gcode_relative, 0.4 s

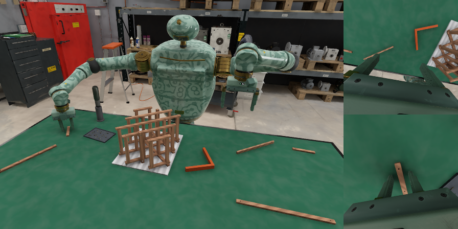R 439 -596 16, 0 0 -100, -56 83 0, 40. L 449 299 273, 0 0 -100, 0 -100 0, 110. Base. Camera 1251 193 628, -86 -19 -47, -22 97 2

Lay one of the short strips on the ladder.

T1 G91 G1 X0.1 Y-0.2 Z-2.6 A0.0 B0.1 C0.0 S34.2
